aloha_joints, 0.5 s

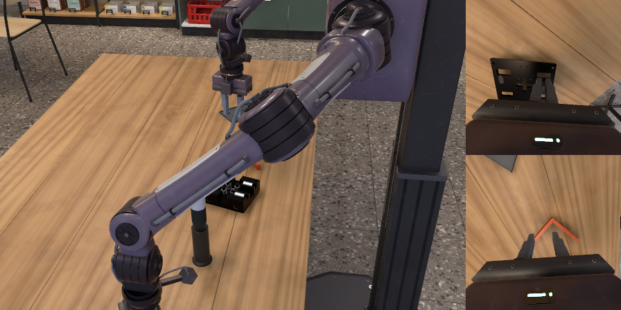R joints 86 55 -110 112 -69 -11 71, 402 -234 133, 0 -1 -100, -96 28 0, 36. L joints 79 67 -121 63 -51 12 121, 431 566 50, 1 1 -100, -47 88 1, 7. Torso joints 799. Base. Camera 143 1197 896, 15 -83 -53, -99 -17 -3
[1.383, 1.165, -2.106, 1.106, -0.883, 0.214, 2.108, 0.06, 1.503, 0.958, -1.923, 1.950, -1.207, -0.186, 1.245, 0.33, 0.799, 0.000, 0.000, 0.000]

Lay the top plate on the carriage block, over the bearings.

[1.539, 1.095, -2.141, 1.324, -0.963, 0.025, 1.926, 0.00, 1.500, 0.956, -1.925, 1.947, -1.204, -0.188, 1.243, 0.33, 0.801, 0.000, 0.000, 0.000]
